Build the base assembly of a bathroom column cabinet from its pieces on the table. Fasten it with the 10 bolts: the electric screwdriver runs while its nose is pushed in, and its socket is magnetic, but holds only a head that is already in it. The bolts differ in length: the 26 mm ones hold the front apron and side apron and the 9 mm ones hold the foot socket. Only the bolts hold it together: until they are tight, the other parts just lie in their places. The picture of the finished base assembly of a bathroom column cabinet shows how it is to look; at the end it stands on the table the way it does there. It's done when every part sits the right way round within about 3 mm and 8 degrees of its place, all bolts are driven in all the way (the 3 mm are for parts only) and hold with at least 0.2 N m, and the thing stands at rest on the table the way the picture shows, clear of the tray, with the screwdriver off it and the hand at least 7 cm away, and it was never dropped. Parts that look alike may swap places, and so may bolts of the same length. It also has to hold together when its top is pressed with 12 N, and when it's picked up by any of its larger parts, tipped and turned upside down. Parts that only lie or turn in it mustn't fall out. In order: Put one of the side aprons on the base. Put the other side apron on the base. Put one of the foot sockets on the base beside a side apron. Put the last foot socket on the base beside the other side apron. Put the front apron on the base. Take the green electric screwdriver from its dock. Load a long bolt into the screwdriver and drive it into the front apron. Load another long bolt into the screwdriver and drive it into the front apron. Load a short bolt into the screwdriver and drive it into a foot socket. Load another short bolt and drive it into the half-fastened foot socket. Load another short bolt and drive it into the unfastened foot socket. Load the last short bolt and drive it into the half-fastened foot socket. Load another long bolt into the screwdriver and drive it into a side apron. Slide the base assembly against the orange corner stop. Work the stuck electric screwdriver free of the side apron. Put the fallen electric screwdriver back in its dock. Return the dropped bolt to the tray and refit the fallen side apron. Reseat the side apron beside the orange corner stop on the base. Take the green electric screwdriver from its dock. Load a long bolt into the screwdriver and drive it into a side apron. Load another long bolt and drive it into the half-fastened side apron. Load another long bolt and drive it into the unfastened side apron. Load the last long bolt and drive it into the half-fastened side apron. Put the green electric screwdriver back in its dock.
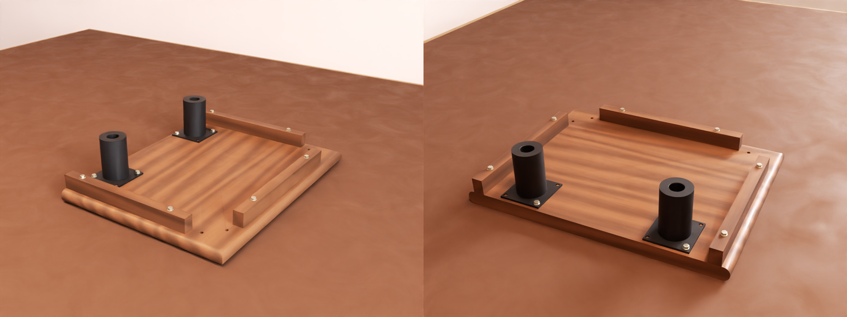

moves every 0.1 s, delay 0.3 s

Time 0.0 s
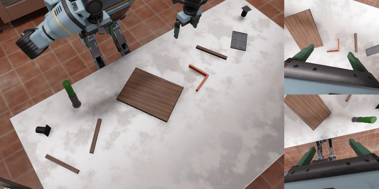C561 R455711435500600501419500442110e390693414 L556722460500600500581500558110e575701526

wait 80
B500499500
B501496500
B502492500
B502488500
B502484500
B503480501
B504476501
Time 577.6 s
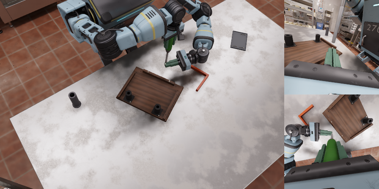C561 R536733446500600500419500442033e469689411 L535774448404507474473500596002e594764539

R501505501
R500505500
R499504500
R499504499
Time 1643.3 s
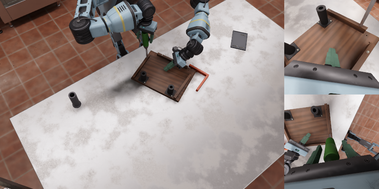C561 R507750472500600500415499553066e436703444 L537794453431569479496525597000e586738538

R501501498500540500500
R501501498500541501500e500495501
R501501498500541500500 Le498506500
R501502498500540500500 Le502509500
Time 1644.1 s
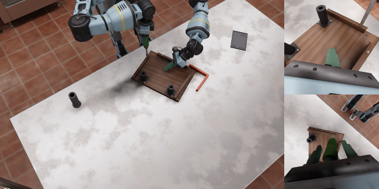C561 R506752473499600501521499598066e435701444 L537794453431569479495525597000e587739539

hold
R501501499500500500470
R502500501
R503500504
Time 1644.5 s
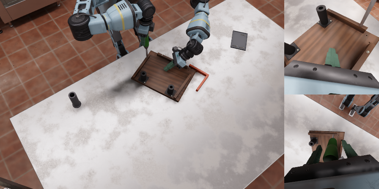C561 R506751472499600501525500597066e435699444 L537794453431569479495525597000e587738538

R503500503
hold
R501501497
R500502495501499500500
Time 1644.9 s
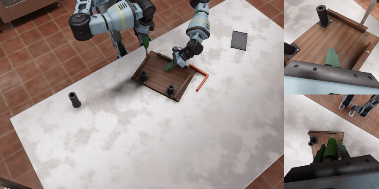C561 R507751474499600500525500597036e437699444 L537794453431569479495525597000e587738538

R500502494501494500500
R501502494500487500500
R501501495500483500500
R501500496500481500500
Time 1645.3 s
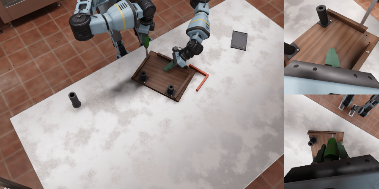C561 R507751473499600501524499597036e436700444 L537794453431569479495525597000e587738538

R502500497500481500500
R502501497500482500500
R502501497500482500500
R502501497500482500500
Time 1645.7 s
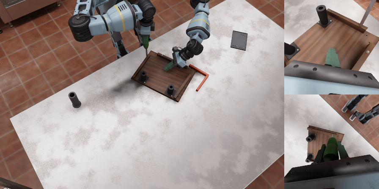C561 R507751472500600501497499600036e436701444 L537794453431569479495525597000e587738538

R503501497500482501500
R503501497500481501500
R503501497500481500500
R502501497500482500500
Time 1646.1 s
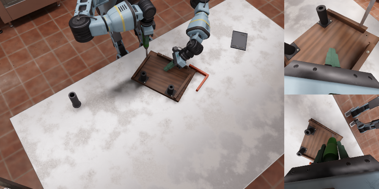C561 R508751471500600501470499595036e436702444 L537794453431569479495525597000e587738538

R502501498500482500500
R503501498501482500500e501498500
R503501498501482500500
R503500498500482500500
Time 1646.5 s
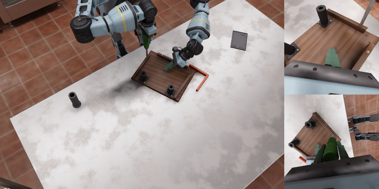C561 R509751470499600500444499583036e437703443 L537794453431569479495525597000e587738538

R503500498500482500500
R502501498500482500500
R503502498500482500500
R503501499500482500500
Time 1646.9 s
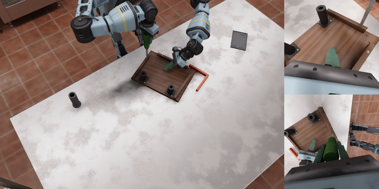C561 R510751470499600501423499564036e438703443 L537794453431569479495525597000e587739538

R504501499500482500500
R504501499500481500500
R503501499500481500500
R502501499500482501500e502498500
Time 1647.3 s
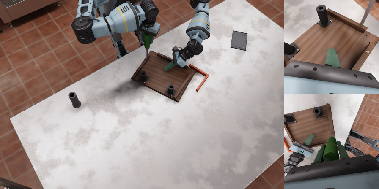C561 R510751470500600500408500540036e439704443 L537794453431569479495525597000e587739538

R502501499501482501500
R503501499501482500500
R503501499500482500500
R502501499500482500500
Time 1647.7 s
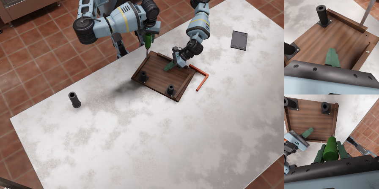C561 R511751471499600500401499512036e440704443 L537794453431569479495525597000e588739538

R502501499500482500500
R502501499500482500500
R502501500500482500500
R502501501500482500500e502498501
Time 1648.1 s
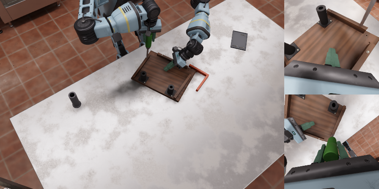C561 R512751471499600501401500483036e441705443 L537794453431569479495525597000e588739539

R502501501500481500500
R502501500501481500500
R501502500501482500500
R502500500500482500500
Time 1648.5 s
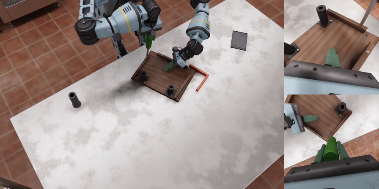C561 R513751471500600500410500456036e442704444 L537794453431569479495525597000e586738538

R502501501500482500500
R502501501500482500500
R501501501500482500500
R500501501500482501500
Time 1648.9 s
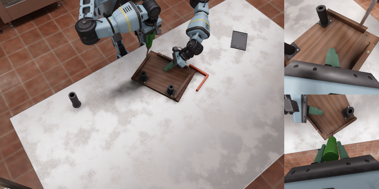C561 R513751472500600501426500432036e442706444 L537794453431569479495525597000e586738538

R500501500500482501500
R501501500500482500500
R501501501500482500500e500498500
R500501501500482500500
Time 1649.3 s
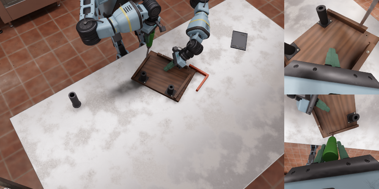C561 R513751473499600501448500415036e443706444 L537794453431569479495525597000e586738538

R500501500500487500500
hold
R501500498501499500500
hold
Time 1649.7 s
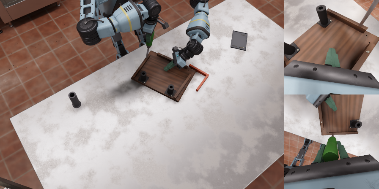C561 R513751474500600500473500404036e443706444 L537794453431569479495525597000e586738538

hold
R501501499
hold
hold
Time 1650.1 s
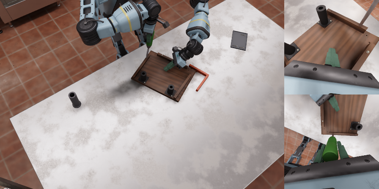C561 R513751474500600501475501403036e443706444 L537794453431569479495525597000e586738538

hold
hold
hold
hold
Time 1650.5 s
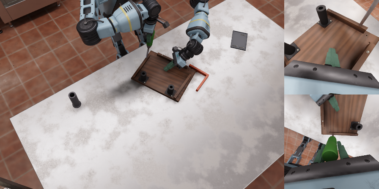C561 R513751474500600501475501403036e443706444 L537794453431569479495525597000e586738538

hold
hold
hold
hold
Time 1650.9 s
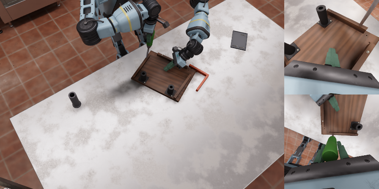C561 R513751474500600501475501403036e443706444 L537794453431569479495525597000e586738538

hold
hold
hold
hold
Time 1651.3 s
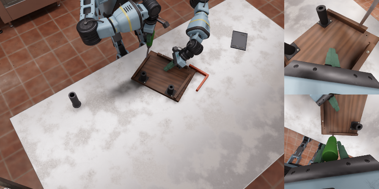C561 R513751474500600501475501403036e443706444 L537794453431569479495525597000e586738538

hold
hold
hold
hold
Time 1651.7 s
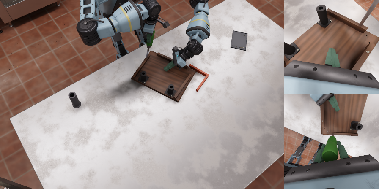C561 R513751474500600501475501403036e443706444 L537794453431569479495525597000e586738538

hold
hold
hold
hold
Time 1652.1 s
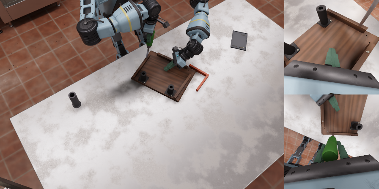C561 R513751474500600501475501403036e443706444 L537794453431569479495525597000e586738538

hold
hold
hold
hold
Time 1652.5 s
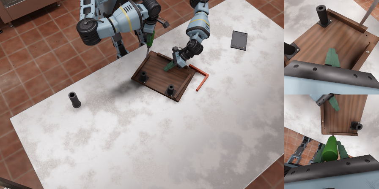C561 R513751474500600501475501403036e443706444 L537794453431569479495525597000e586738538

hold
hold
hold
hold
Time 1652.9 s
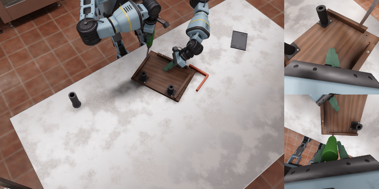C561 R513751474500600501475501403036e443706444 L537794453431569479495525597000e586738538

hold
hold
hold
hold
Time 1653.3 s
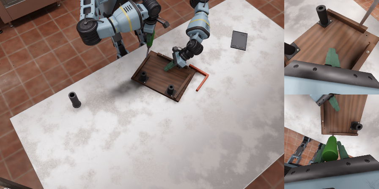C561 R513751474500600501475501403036e443706444 L537794453431569479495525597000e586738538

hold
hold
hold
hold
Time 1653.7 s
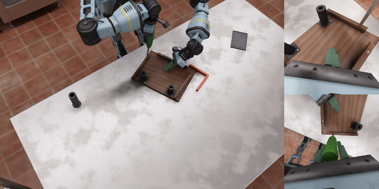C561 R513751474500600501475501403036e443706444 L537794453431569479495525597000e586738538

hold
hold
hold
hold
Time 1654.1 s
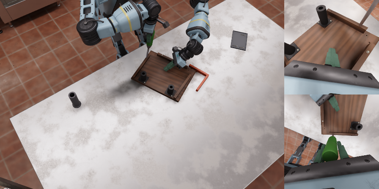C561 R513751474500600501475501403036e443706444 L537794453431569479495525597000e586738538

hold
R501501498500500500530
hold
hold
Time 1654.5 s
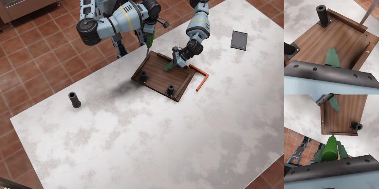C561 R513751474500600501475501403036e443706444 L537794453431569479495525597000e586738538

hold
R500501499500501500500
R501501499500513500500
R502501498500529500500
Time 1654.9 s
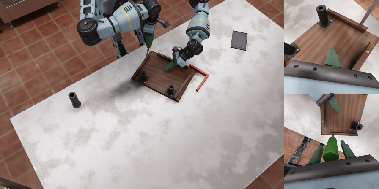C561 R513751474500600501475501403066e443706444 L537794453431569479495525597000e586738538

R503501498501538500500
R502501499501541500500e502495500
R502501499500541501500
R501501499500541500500
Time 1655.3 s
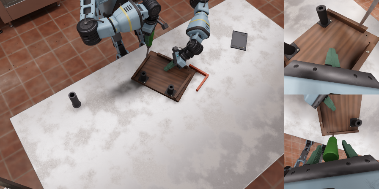C561 R514751474500600500448500415066e444706444 L537794453431569479495525597000e586738538

R501500498500540499500
R500501498501540500500
R500501498501541500500e499495501
R501501498500541500500
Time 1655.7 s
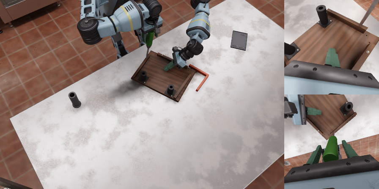C561 R514751474500600500408500462066e444705444 L537794453431569479495525597000e588739539

R501501499500541500500
R501502499501541500500
R501501498500540500500
R500501498500540500500e499494501
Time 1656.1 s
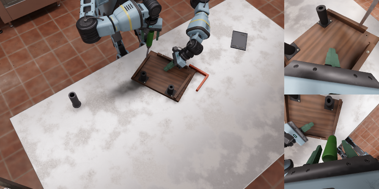C561 R514751474500600500403499523066e444703444 L537794453431569479495525597000e587738538

R501501499500541500500
R501501498500541500500
R501502499501541500500
R501501499501541500500e499495500
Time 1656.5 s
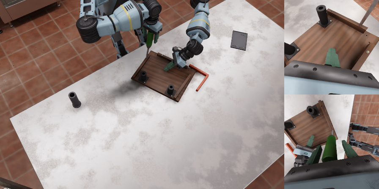C561 R514751474500600500435499576066e443701444 L537794453431569479495525597000e586738538

R501501498500541500500
R501500498500540500500
R501499498500528500500
hold
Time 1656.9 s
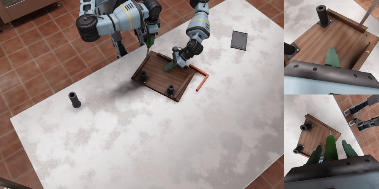C561 R514752475499600501492499600066e443700444 L537794453431569479495525597000e587739538

R501501499500502500500
hold
hold
hold
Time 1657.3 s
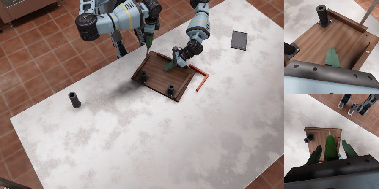C561 R514751475499600501525499597066e443699444 L537794453431569479495525597000e587739538

hold
R500501498500500501470
R499501495
R497501491
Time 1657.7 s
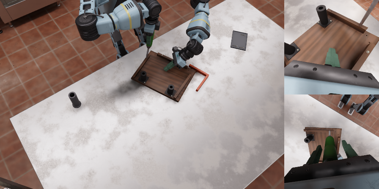C561 R514751475500600501525500597066e443699444 L537794453431569479495525597000e587739538

R497501492
hold
R501501500
R502501503501499500500
